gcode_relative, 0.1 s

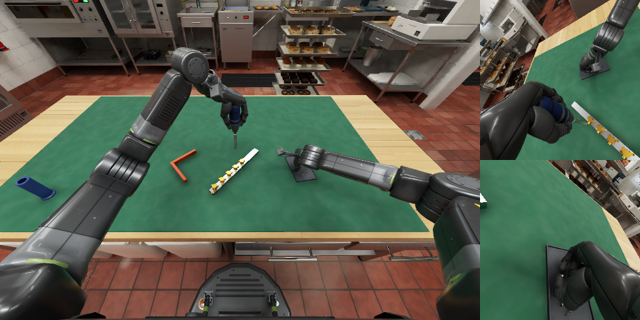R 569 -257 -1, 4 -1 -100, 95 -30 4, 1, tips 18 35 106, 19 59 108, 6 43 74, -9 40 66, -21 39 60. L 561 17 251, 1 0 -100, -50 87 -1, 25, tips 19 -26 124, 23 -67 125, 6 -64 125, -10 -43 56, -22 -42 50. Base. Head 0 46. Camera 107 -1 588, 65 0 -76, 0 -100 0

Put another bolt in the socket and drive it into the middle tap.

T1 G91 G1 X-0.1 Y0.2 Z-1.7 A0.0 B0.0 C0.0 S1.2
T2 G91 G1 X0.0 Y0.0 Z0.0 A0.0 B0.0 C0.0 S9.9
